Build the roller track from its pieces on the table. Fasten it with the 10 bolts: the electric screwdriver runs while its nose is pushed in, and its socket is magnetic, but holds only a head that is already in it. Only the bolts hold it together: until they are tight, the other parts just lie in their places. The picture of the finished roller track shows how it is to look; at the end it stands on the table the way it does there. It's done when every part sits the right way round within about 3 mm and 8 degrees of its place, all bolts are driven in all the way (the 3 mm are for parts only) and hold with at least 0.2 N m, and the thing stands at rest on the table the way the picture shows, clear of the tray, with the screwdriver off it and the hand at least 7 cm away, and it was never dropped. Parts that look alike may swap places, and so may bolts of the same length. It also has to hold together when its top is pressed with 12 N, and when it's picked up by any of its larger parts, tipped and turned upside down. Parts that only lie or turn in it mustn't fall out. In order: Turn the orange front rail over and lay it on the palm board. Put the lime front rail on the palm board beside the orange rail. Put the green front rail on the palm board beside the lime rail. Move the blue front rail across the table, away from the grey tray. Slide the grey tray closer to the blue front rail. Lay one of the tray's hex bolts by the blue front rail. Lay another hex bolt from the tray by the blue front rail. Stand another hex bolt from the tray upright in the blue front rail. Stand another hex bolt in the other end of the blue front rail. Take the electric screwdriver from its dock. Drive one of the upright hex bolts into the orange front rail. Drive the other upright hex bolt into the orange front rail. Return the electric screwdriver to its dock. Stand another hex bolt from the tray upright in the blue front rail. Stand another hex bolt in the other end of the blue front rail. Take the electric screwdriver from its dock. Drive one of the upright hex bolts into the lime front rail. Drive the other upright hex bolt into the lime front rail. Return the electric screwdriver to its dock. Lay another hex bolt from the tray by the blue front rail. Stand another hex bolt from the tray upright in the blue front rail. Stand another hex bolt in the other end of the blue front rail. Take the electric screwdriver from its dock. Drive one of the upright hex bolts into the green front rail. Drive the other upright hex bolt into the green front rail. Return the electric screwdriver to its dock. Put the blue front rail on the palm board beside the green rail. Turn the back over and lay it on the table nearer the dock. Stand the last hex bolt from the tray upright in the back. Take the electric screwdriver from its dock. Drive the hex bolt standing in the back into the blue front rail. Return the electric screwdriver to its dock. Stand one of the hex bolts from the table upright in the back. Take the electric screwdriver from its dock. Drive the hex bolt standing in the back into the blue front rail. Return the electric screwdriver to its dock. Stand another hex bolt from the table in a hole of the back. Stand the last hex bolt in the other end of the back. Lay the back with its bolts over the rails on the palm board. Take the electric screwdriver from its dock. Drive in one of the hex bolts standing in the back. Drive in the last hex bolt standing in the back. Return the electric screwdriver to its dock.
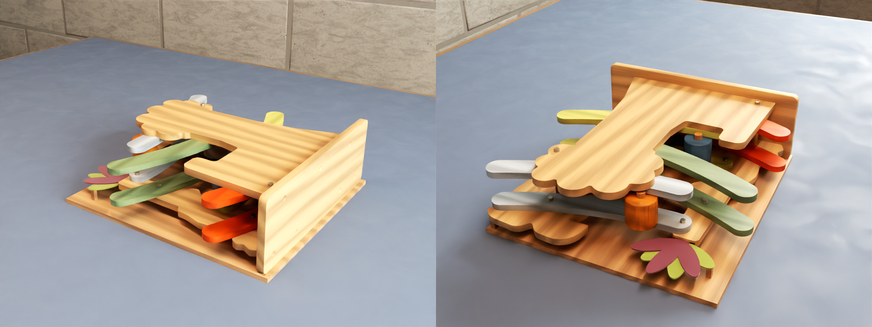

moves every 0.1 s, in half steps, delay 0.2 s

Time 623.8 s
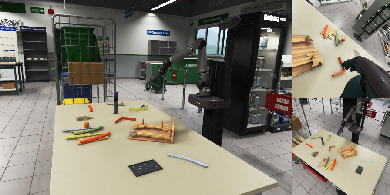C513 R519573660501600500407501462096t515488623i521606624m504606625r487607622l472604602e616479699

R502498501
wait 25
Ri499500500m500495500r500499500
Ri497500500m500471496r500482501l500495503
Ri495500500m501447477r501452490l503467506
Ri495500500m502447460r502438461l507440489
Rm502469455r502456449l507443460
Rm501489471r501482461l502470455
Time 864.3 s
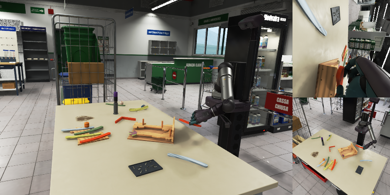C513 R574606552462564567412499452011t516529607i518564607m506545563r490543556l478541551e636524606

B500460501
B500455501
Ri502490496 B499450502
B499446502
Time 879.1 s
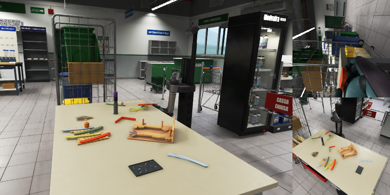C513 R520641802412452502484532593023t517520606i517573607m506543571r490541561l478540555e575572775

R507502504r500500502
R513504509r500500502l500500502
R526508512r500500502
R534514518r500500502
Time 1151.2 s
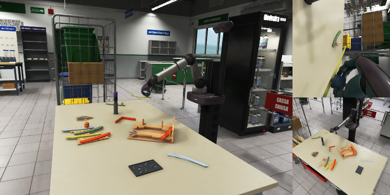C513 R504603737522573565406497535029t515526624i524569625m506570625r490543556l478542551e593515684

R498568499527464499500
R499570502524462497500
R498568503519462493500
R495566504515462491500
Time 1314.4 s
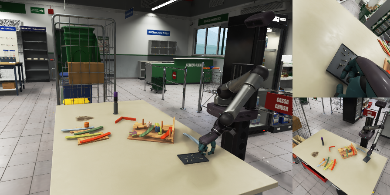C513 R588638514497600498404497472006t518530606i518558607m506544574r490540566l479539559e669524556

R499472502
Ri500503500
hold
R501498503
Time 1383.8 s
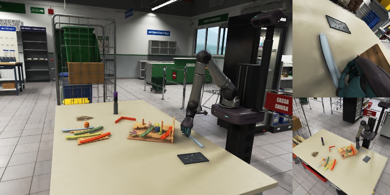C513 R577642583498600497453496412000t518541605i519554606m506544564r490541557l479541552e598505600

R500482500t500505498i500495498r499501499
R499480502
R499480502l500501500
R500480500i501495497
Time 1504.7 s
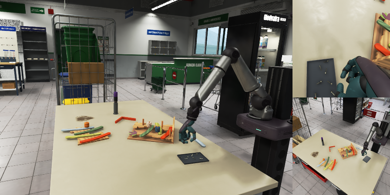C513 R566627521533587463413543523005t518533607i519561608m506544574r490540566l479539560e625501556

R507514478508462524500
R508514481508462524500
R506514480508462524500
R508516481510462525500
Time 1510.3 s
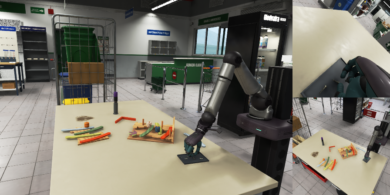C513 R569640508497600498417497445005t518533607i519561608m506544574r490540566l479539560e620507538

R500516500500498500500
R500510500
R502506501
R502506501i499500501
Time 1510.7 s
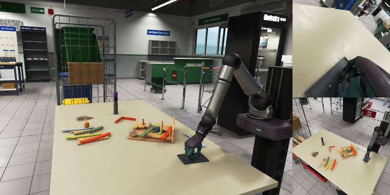C513 R569643507497600499418497443004t517533606i519561607m506544574r490540566l479539560e618509537

Ri499500500
Rt500502500i500498500m500500499r500500499l500500499
Rt501505499i501496499m500500497r500500497l501500497
Rt501506498i501495498
Rm500500497r500500497l501501497
Rt500503499i500497499m500500497r500500497l501500497
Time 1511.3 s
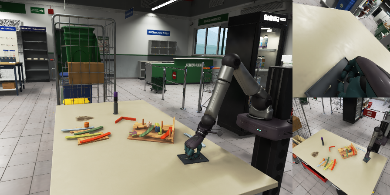C513 R569643507497600498418497443000t518536605i519558606m506544572r490540564l479539558e618510537

Rm500500497
Rt500502500i500498500m500500497r500500497l500500498
Rt500502500m500500497r500501497l500500498
Ri500498501m500500497l500500498
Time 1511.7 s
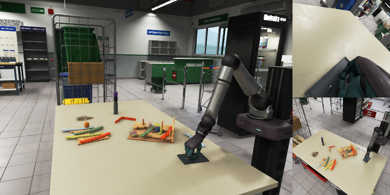C513 R569644507497600498418497443000t518540603i519555605m506544569r490540561l480539555e618510537

R503498502t500502500i500497500m500500497r500501498l500501498
R502496504t500503500m500500497r500501498
R504492505t500503499i501496499m500501498
R502488504m500501498r500501499l500501499
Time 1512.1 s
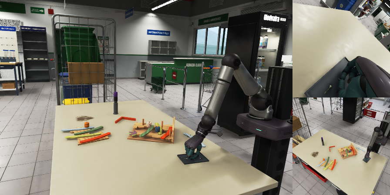C513 R569643507497600498418497443000t518541604i519554606m506544565r490541558l479540552e618510537

R503482502t500504498r499501499
R502478501i500496498l500501499
R502478501r500501499
R500480500
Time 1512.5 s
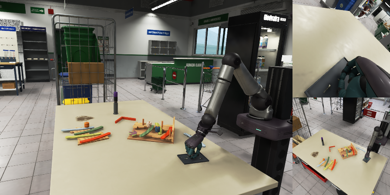C513 R569642507497600499418497443000t518541605i520554606m506545563r490542557l478541551e619508538

R500486500i501495498
R500490500
hold
hold
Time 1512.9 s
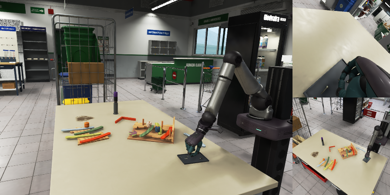C513 R569639507497600499418497443000t518541605i519554607m506545563r490543556l478541551e621506540

hold
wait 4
Rt501505498
hold
hold
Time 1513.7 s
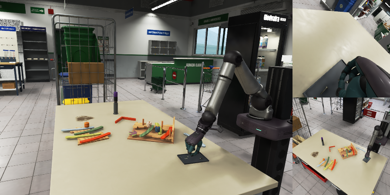C513 R569638507497600499418497443000t518540605i519553607m506545563r490543556l478541551e621506540

hold
Rt501504498
R501494503499498502500t501503498i501496497
R501488506499496504500i501497498
R506478513500488507500t500502499
R507470522500482512500
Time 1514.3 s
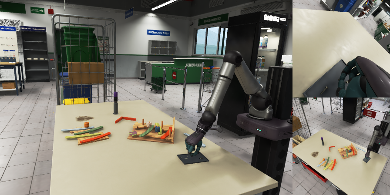C513 R569638507497600498418497443000t518541605i519553607m506545563r490543556l478541551e621505541

R510464533500474514500m500500501r499500501l500500501
R510462543499466516500i500498498e513480561
R513466549500462519500
R515472550498460521500m500500501
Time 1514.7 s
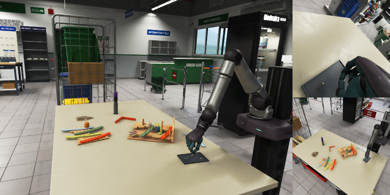C513 R570633511490600498426491434000t518540605i520553607m506545563r490542556l478541551e624502548

R519478551500460522500i500497498r500500501
R522482550502458523500m500500501l501500501
R526486548502458523500
R528490545502460523500m500500501
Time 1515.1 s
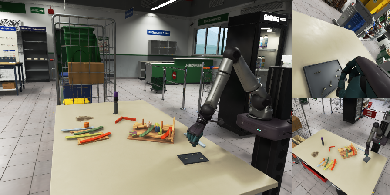C513 R572628519479598495445483418000t518541605i519554607m506545564r490542557l478541552e626500557

R529494543503462521500
R527496542503462521500
R527498539503462521500e497506534
R525500538503462521500
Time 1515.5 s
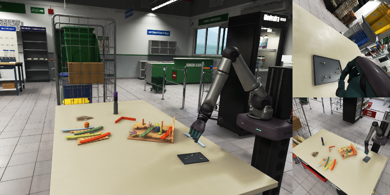C513 R576626527467594490469479407000t518541605i519554607m507545565r490542558l478541553e626500562

R526502536503464521500
R527504535505464522500
R529506533505462522500
R527506532506462523500
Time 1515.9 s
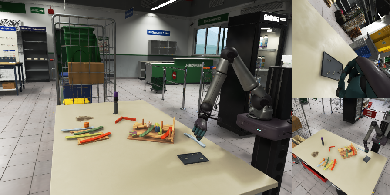C513 R580626533458589484493479403000t518541605i519554607m507545565r490542558l478541553e625501568

R526510529506460523500
R526512526505460525500
R528516523505460525500
R529516521506462523500
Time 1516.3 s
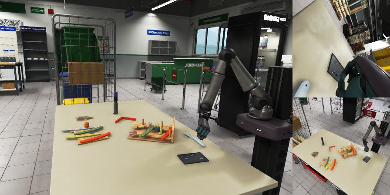C513 R584627538451584476518483403000t518541605i519554607m507545565r490542558l478541553e624503571

R527520520506462523500
R525520521508462524500
R521524519507464522500
R518526517507468519500
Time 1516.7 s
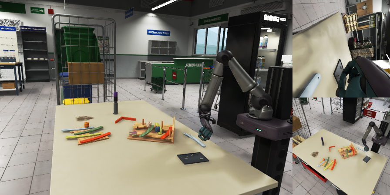C513 R588630541446578468539490409000t518541605i519554607m507545565r490542558l478541553e622505573

R514528512506476513500
R509526508503484509500
R505520503503492507500
R503514502t501502500
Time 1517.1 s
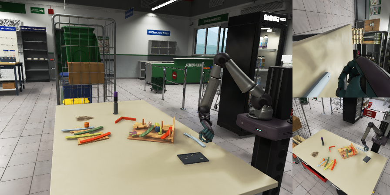C513 R591635543444573460558500419000t518541605i519554607m507545565r490542558l478541553e618510576

hold
hold
hold
R503500499
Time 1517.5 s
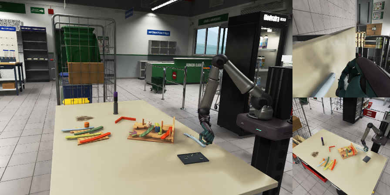C513 R591637544443572459560502420000t518541606i519554607m507545565r490542558l478541553e617511576

Rt500502499
hold
hold
hold
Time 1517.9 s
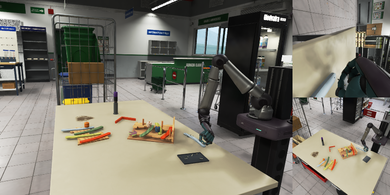C513 R591637544443572459560502420000t519540606i519553607m507545565r490542558l478541553e617511576

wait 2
R502500501498500503500
R503500502496500507500
R505502503491500511500
R505502503487498516500
R507502504485498519500
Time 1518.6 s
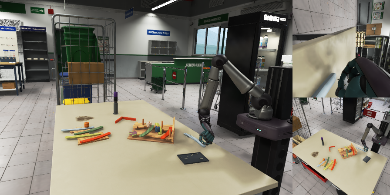C513 R591638544442570458560502420000t519540606i519553606m507545565r490542558l478541553e617512577

R507504504484498521500
R507504504483500522500
R507504504483500522500i500497499
R507502504485500519500
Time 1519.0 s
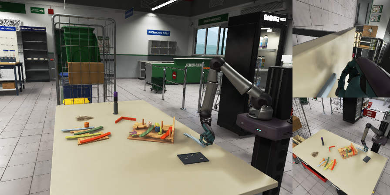C513 R592638544435560452561502421000t519540606i519553606m507545565r490542558l478541553e615516583

R507502504488500514500
Rt499503498
hold
R502498501499500502500
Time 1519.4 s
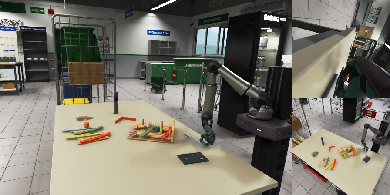C513 R593638545430548448560502420000t519540606i519553607m507545565r490542558l478541553e614521590

hold
hold
hold
hold
hold
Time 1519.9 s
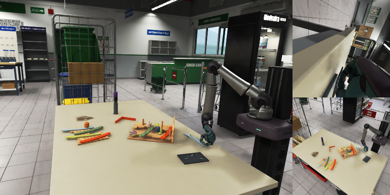C513 R593638545429547447560502420000t518540606i519553607m507545565r490542558l478541553e614522591

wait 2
Rt500503498
hold
R501500498
R501502498
R501504498
R500504500
hold
R500502500
R501500498
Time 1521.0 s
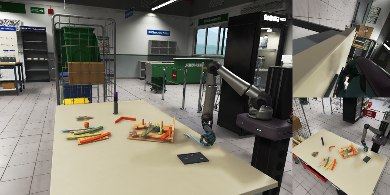C513 R592639545429547447560502420000t518540606i519553607m507545565r490542558l478541553e614523592

R499500497
R501500496
R501500498498500503500
R501502498496500507500
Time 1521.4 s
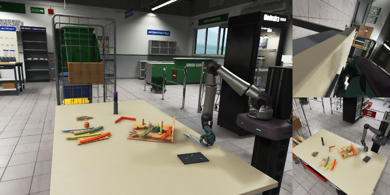C513 R592639545429547447560502420000t518540606i519553607m507545565r490542558l478541553e614523591

R501502498493500510500
R501502498491500513500
R503502499490500515500e501526532
R504500501490500512500
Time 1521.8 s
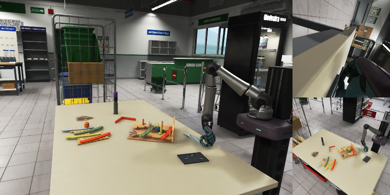C513 R592639544427543446560502420000t518540606i519553607m507545565r490542558l478541553e613526594

R506500499
R507500497497498505500
hold
R506498499
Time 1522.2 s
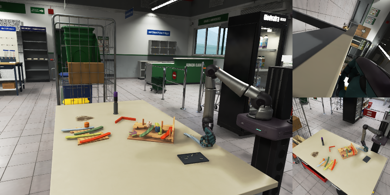C513 R592639544425536444560502420000t518540606i519553607m507545565r490542558l478541553e613529598

hold
R503498499
hold
hold
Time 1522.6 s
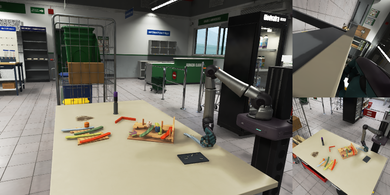C513 R593639544425535444561502421000t518540606i519553607m507545565r490542558l478541553e613529598

hold
hold
hold
hold
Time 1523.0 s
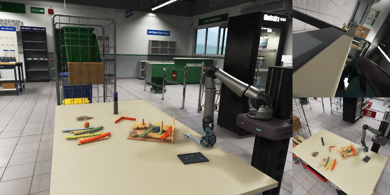C513 R593639544425535444561502421000t518540606i519553607m507545565r490542558l478541553e613529598

Rt501503498
hold
hold
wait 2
Rt500501499i500499499
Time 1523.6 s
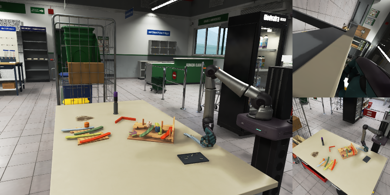C513 R593639544425535444561502421000t518540606i519553607m507545565r490542558l478541553e613529598

Rt500499500i500501500
Rt500498500i500502500
Rt500499500i500501500
Rt500498500i500503500m500500502r500500502l500500502
Rt500498500m500498503r500498503l500498502
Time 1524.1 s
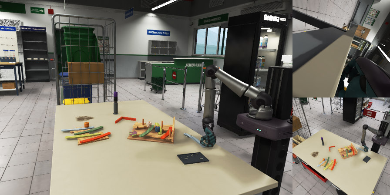C513 R593639544425535444561502421000t518539606i519555607m506545565r490542558l478541553e613529598

Rm500498504r500499504l501498503
Rt499497500i499503500m500500504r500499503
Rt500496501i499504501m500501504r500499503l501499502
Rm500500502r500499503l500500502
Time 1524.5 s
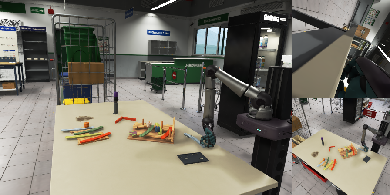C513 R593639544425535444561502421000t518537606i519557607m507543569r490541562l479539556e613529598

Rt500498500m500500502r500500502l500500502
Rm500500502r500500502l500500502
R503496499l500500502
R504492501m500500502
R505484503503500495500r500500501
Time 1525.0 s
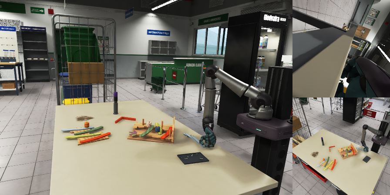C513 R593639544425535444561502421004t518534606i518561608m507543573r490540565l479539558e613529598

R508474505508500488500
R508466505515500481500
R508462505521500475500
R508464505521500475500
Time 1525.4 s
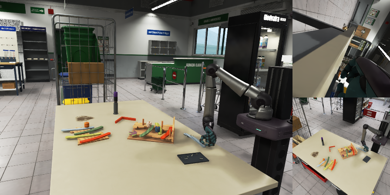C513 R593636544427539445561502421004t518533606i518561608m507543574r490540566l478539559e615523594

R507472504516502479500
R507484504509502487500
R504492501504500493500
hold
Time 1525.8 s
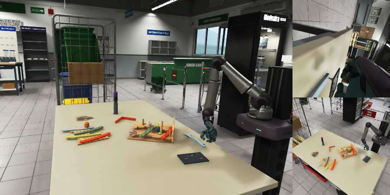C513 R595631545433554450561502421004t518533606i518561608m507543574r490540566l478539559e620512586

hold
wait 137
R502496501
R503484499
R503468499
